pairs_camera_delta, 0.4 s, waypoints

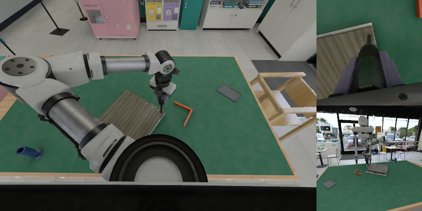R 19 -35 631, -1 54 84, 84 46 -29, 34. Base. Camera 703, 0 -54 -84

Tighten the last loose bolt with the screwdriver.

position x=+0 y=+2 z=+3 rotation rx=+0.1 ry=+0.1 rz=-0.1 grip=-10
